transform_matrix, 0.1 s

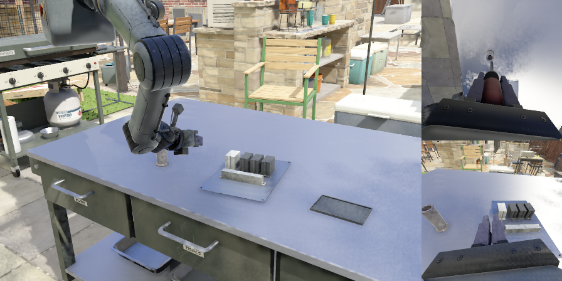R 286 -208 152, 76 53 -38, 62 -76 21, 9. L 240 5 330, 0 1 -100, 94 35 1, 34. Base. Camera -171 -1286 601, 40 85 -36, 90 -43 -3
right matrix: 0.178 0.623 0.762 0.286 0.392 -0.755 0.525 -0.208 0.903 0.205 -0.378 0.152; gripper: 0.009
left matrix: -0.345 0.938 0.004 0.240 0.938 0.345 0.005 0.005 0.004 0.006 -1.000 0.330; gripper: 0.034
base: 0.000 0.000 0.000

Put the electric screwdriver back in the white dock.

right matrix: 0.178 0.622 0.762 0.286 0.392 -0.755 0.525 -0.208 0.903 0.206 -0.378 0.152; gripper: 0.010
left matrix: -0.345 0.939 0.004 0.237 0.939 0.345 0.006 0.005 0.004 0.005 -1.000 0.316; gripper: 0.010
